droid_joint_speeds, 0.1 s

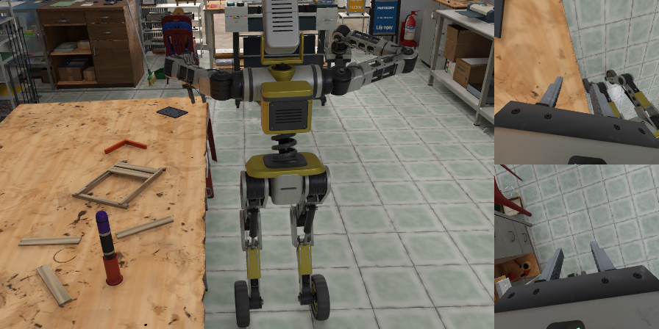R joints 120 76 -98 126 -93 89 -123, 408 -310 1048, 43 -5 -90, -12 -99 0, 52. L joints 94 42 -106 56 111 -84 -18, 547 325 892, -9 -17 -98, -48 -86 20, 52. Torso joints 371. Base. Camera -1590 268 1664, 88 -7 -47, -9 -100 -2

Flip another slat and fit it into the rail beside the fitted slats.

[-0.01, 0.03, -0.01, 0.02, -0.02, 0.01, 0.08, 0.53, 0.01, -0.01, 0.00, 0.01, -0.01, 0.00, 0.02, 0.53, 0.000, -0.328, 0.005, -0.18]
